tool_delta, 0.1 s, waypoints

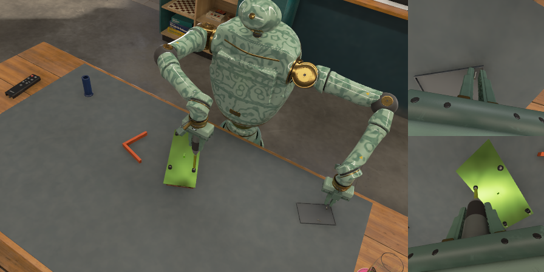R 59 941 866, 2 100 1, -85 1 52, 33. L 632 1139 773, 0 100 0, 92 -1 -39, 10. Base. Camera 1930, 7 71 70, 100 -9 0

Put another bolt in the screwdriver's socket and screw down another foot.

R503499500500500500490 L500500499 B500500500
